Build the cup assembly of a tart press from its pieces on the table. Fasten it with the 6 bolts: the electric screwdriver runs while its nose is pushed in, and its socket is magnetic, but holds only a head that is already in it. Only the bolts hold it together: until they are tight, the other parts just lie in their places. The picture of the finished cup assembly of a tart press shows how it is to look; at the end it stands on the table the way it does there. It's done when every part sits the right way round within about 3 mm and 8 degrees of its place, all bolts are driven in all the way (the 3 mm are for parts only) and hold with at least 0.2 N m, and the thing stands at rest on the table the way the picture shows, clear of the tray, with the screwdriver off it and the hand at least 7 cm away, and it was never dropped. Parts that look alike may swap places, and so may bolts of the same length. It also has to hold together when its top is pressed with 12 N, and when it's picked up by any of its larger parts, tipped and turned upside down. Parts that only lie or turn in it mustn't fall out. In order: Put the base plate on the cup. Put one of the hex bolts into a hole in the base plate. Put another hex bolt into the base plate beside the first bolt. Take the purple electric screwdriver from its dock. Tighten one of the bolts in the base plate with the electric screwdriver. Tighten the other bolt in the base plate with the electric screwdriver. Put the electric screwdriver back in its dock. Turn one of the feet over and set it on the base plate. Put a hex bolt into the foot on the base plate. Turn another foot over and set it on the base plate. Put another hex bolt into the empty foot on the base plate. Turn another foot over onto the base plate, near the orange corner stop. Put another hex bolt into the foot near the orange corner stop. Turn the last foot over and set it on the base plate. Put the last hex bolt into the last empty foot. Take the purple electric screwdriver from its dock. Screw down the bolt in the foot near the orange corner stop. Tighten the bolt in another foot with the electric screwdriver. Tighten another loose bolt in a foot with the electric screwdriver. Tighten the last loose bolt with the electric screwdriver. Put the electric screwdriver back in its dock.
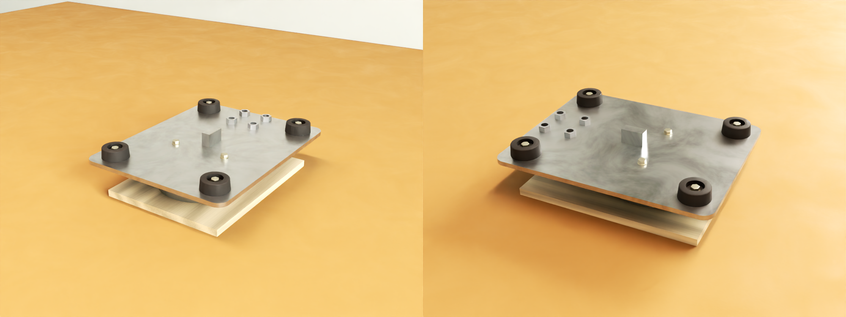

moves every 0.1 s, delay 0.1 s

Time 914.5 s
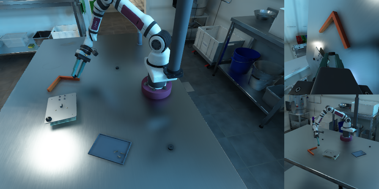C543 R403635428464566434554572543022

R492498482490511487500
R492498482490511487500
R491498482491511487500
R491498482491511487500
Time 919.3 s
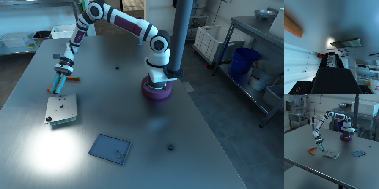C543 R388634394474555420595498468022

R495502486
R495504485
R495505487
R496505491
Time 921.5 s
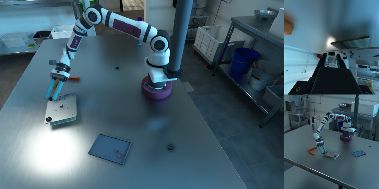C543 R386637386474554420595499468032

R501487505
R502489504
R501492503
hold
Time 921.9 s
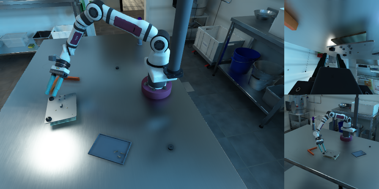C543 R386632388474554420595499468032

hold
hold
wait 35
R502500499501499500500
R505499497502497500484
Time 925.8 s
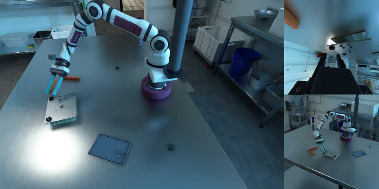C543 R386631388474554420595498468032

R511499493503494501500
R516499489505490502500
R521500485506487503500
R524501483507484503500
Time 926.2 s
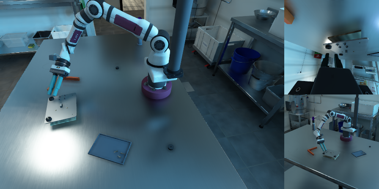C543 R390631386479558421597501476016

R526501481508483504500
R527501481509482504500
R528500481508482504500
R528500481508482504500
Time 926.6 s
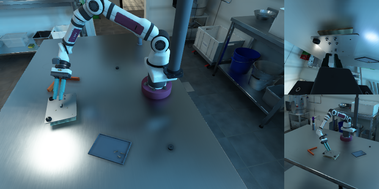C543 R401632378493566425600509499016

R528501480508482504500
R527502480508482504500
R527502480508482505500
R527503480507482505500
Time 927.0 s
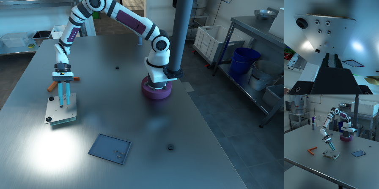C543 R412632371507574433596514525016

R526502480507482505500
R526502481507482505500
R527501482507482505500
R527503483507482506500
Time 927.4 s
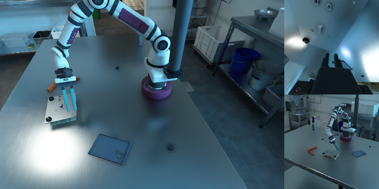C543 R423633363516582445585517550016

R526503483507483506500
R525504483506483506500
R525503482506482506500
R526503482506482506500
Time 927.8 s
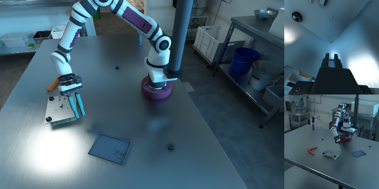C543 R434635356520588458568518571016

R525503482506483507500
R524504483506483507500
R523504483505483507500
R523504482505482507500
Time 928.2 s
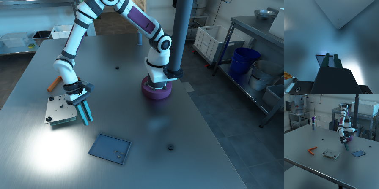C543 R445636348520594471546517587016

R524505482505483507500
R524505482505483507500
R524504481504483507500
R523504481504482508500
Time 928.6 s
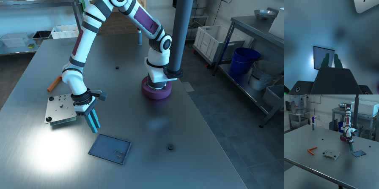C543 R454638341515597483521514597016

R523505481504482508500
R523505481503483508500
R523506481503483508500
R522506481503483508500
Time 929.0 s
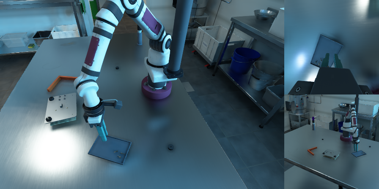C543 R464640333506599492495509599016

R520506482503484507500
R519505483502486506500
R515505487501489505500
R510504492501493504500
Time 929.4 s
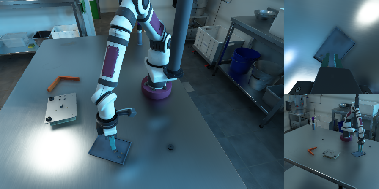C543 R472643326496600496471502596016

R505502496500496502500
hold
hold
hold
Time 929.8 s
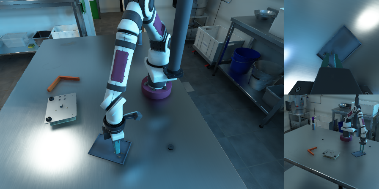C543 R475644323493600497464501593016

hold
hold
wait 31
R500500500500500499484
R500501500501500498500
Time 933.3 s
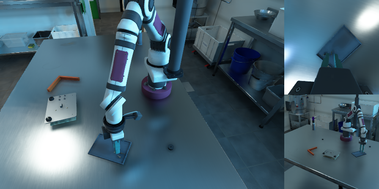C543 R475644323493600496465501594016

R500502500501500498500
R501503499501500497500
R501504499501499496500
R501505500502499497500
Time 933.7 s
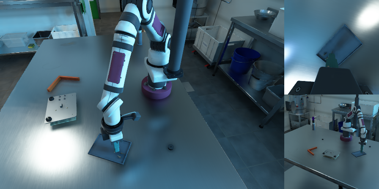C543 R475645323497600498465501594000

R500504500501500498500
R500503500
R499502500
R497501499
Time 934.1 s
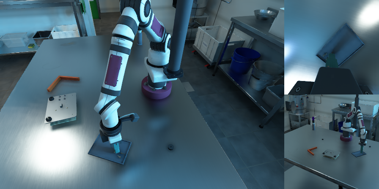C543 R475646323500600499464501593000

R495501498
R494501498
R493501498
R493501498
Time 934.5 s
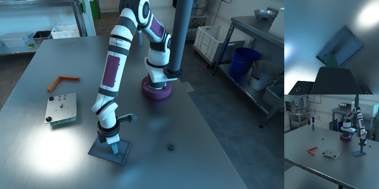C543 R473646323500600499464501593000

R493501497
R494501497
R496501498
R498500499
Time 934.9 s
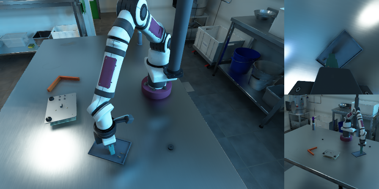C543 R471646322500600499464501593000

R500498500500500501516
R500495500499500502500
R500494500499500503500
R500495500498500505500
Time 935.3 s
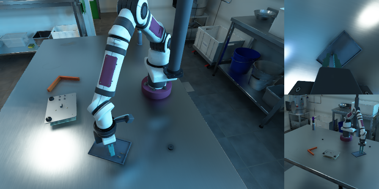C543 R470645321498600498464501593016

R500496499498500505500
hold
hold
hold
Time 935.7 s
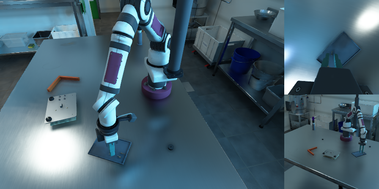C543 R470644321493600497464501593016

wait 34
R501501501
R502503501500501500500
R502504501500502500500
R503505501500502500500
R502505501
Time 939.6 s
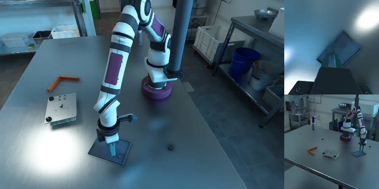C543 R471645322493600497466501594016

R502505501500501500500
R501505500
R500504499
R500504500
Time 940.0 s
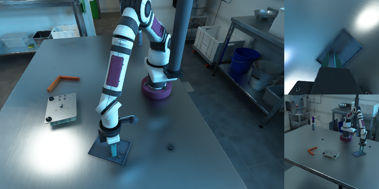C543 R472647322493600497467501594016

R500503501
R500503501
R500503500
R500500500
hold
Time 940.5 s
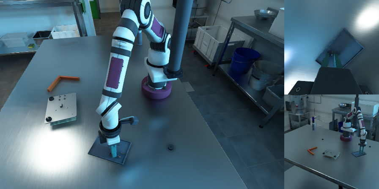C543 R472648322493600497467501594016

hold
hold
hold
hold
R500500500500500500484
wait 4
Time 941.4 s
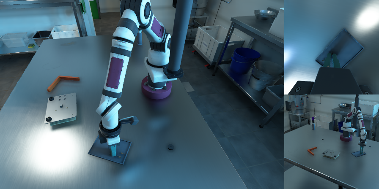C543 R472648322493600497467501594006

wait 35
R500499500
R500496501
R500493501
R499491501
R497490503500502498500
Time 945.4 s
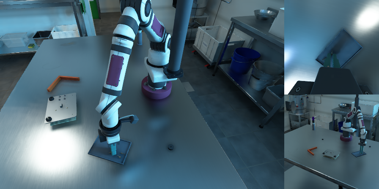C543 R472646322493600497467501594006

R494489506499504496500
R490490511499508494500
R487492514498511492500
R483494517497514490500
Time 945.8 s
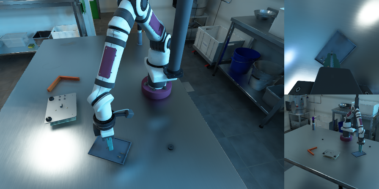C543 R469641325499600495475504597006

R481495519497515488500
R481496520497515488500
R481496519496515488500
R481495518496516489500
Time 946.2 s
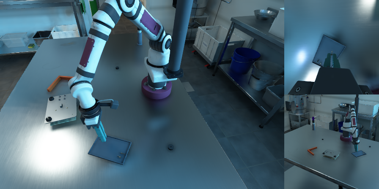C543 R461639333515598489497512599006

R481495518496516489500
R481495518495516489500
R480496519495515489500
R480496519495515489500
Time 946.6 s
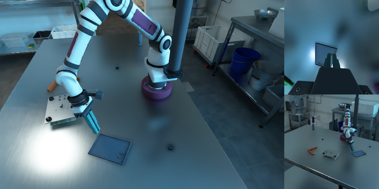C543 R453637341527594477522517596006

R480496519494516489500
R479496519494516490500
R478497519494516490500
R479498518493515490500
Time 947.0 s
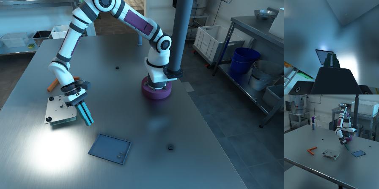C543 R445635349534586462546520587006

R479498518493515490500
R478497518493516490500
R478496518492516491500
R479496518492516491500
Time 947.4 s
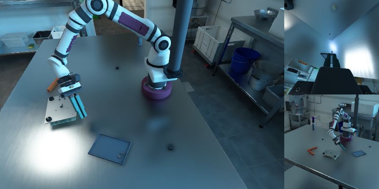C543 R436634356536576446567519572006

R479497519492516491500
R478498519491516491500
R477498519491515492500
R476498519491515492500
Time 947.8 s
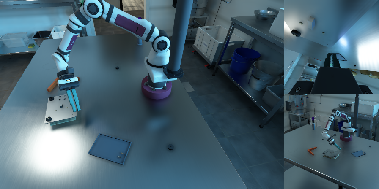C543 R427633364531563429584517552006

R476498519491516492500
R476498519491516492500
R475498518490516493500
R475499519490516493500
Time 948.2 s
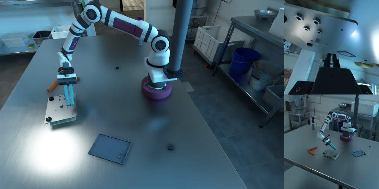C543 R417632371521550416594512531006

R475500520490516493500
R475500520490516493500
R476501519490516494500
R478501517491515495500
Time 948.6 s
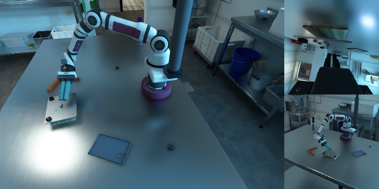C543 R406631379506536407600504508006

R481500515492513496500
R486500511494509497500
R491500506496506498500
R496501502
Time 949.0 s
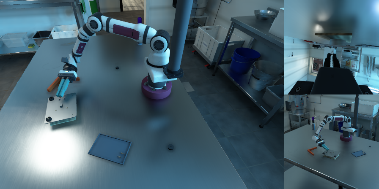C543 R399631385493526404600498492006

hold
hold
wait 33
R497499500
R494499501
